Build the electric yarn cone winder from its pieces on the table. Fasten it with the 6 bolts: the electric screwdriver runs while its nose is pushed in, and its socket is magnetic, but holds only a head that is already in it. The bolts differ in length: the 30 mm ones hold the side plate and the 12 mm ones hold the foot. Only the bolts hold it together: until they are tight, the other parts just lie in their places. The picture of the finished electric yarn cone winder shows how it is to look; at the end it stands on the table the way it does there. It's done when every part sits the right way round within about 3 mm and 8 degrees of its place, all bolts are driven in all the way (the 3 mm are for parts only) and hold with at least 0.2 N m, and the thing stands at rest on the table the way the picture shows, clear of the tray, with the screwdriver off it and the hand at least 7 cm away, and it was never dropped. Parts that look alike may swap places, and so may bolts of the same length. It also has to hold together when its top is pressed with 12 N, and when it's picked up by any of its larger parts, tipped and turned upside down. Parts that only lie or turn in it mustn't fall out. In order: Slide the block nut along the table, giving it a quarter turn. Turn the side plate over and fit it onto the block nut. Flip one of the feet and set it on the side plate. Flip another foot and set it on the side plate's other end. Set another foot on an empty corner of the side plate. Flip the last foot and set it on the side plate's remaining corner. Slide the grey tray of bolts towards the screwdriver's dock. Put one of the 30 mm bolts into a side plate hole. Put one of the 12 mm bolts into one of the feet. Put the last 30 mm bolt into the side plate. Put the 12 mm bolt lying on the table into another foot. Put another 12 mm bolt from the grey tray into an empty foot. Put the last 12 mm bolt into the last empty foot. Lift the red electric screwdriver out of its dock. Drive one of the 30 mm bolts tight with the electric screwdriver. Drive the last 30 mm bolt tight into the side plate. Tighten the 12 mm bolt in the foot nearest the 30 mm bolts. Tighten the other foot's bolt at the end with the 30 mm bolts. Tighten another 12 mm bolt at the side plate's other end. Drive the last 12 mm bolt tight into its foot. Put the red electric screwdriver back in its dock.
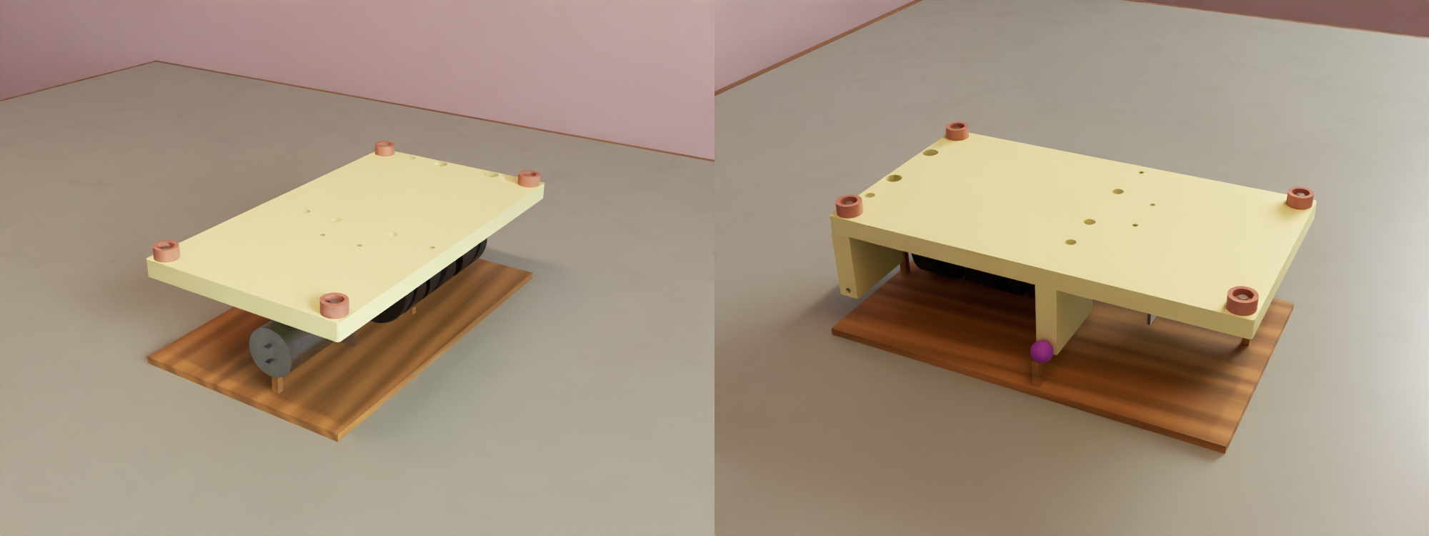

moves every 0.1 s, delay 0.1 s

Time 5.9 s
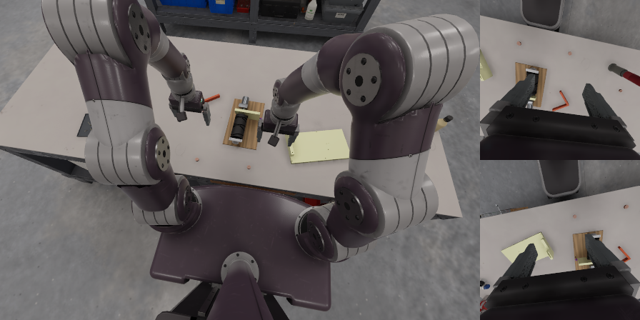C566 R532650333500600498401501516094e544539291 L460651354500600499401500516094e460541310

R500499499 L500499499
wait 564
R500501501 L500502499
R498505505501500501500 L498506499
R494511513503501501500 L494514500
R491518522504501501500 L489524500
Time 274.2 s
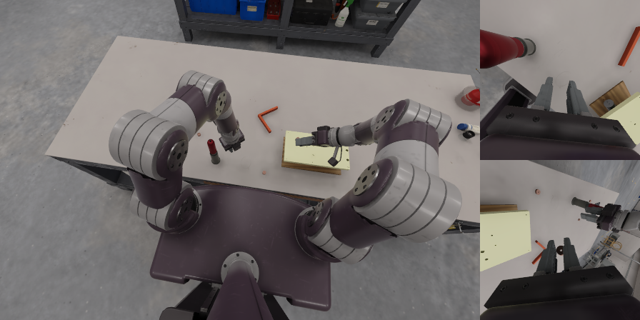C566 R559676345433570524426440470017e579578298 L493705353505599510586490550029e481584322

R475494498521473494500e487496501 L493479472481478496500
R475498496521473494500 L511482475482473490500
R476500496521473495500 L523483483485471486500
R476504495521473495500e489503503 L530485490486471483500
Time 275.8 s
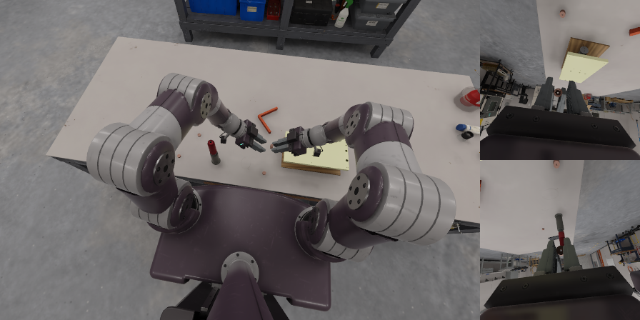C566 R536680341429570511485500401017e567581300 L526680343570571488516501599029e474580316

hold
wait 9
L500499499
L504499499
L509499498
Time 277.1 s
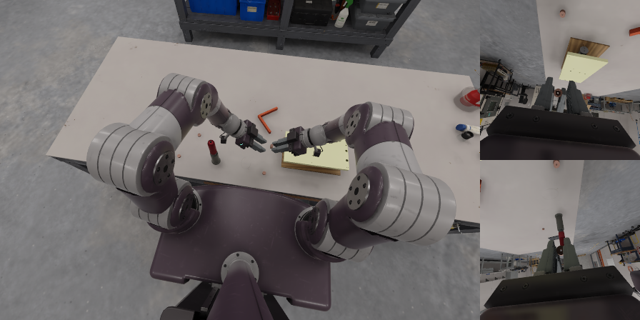C566 R536680341429570511485500401017e567581300 L527680343570570488516501599029e475580316

L511499498
L511499498
hold
L502499499
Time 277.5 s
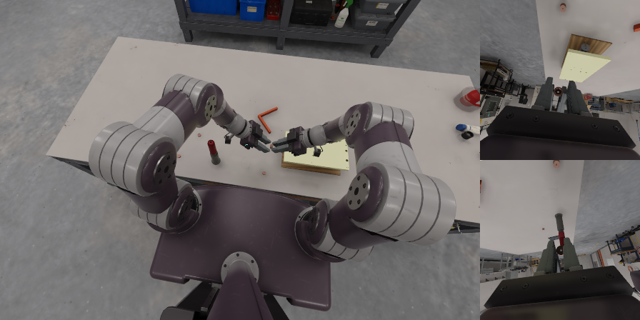C566 R536680341429570511485500401017e567581300 L531680342570571488516501599029e477580316

hold
L499499499500500499471
hold
hold
L500499499
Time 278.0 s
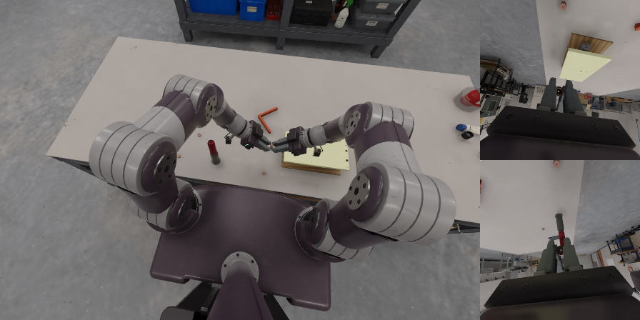C566 R536680341429570511484500401017e567581300 L531680342570570488516501599018e477581316

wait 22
R499499499500500500514
R499499499500500500513
hold
hold
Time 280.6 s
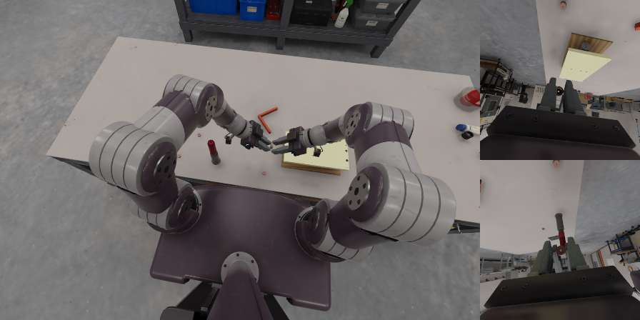C566 R536680341429570511484499401030e567581300 L531680342570570488516501599018e477581316

R502499499 L495499500
R507499498 L485499501
R514499497e510498504 L478495503
R522500496 L476484503
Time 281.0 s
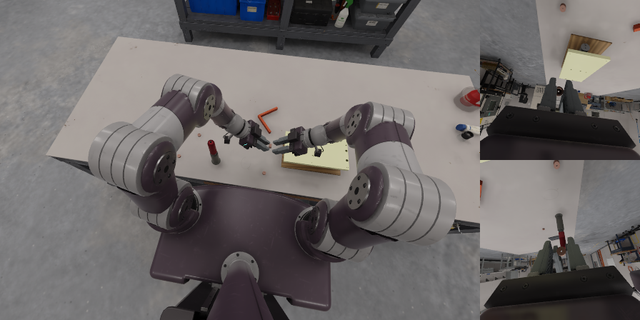C566 R537680341429570511484499401030e567581300 L528680343570570488516501599018e475580316

R526500495e517499504 L481472502
R522500495 L490464499e491474485
R514499496e510497505 L497462499
R505500497 L500472498e497483487
